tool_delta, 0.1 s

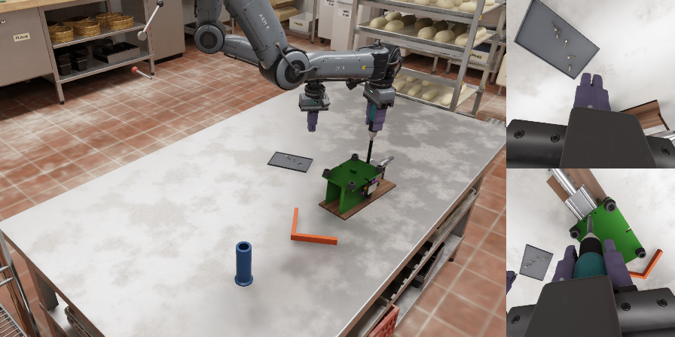R 373 599 1214, 1 100 1, 26 0 -97, 34. L 214 713 1413, 0 100 1, 99 -1 10, 2. Base. Camera 1616, 1 53 85, 100 -1 0

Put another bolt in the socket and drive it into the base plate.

R501499477500500500490 L499538471500499530498 B500500500
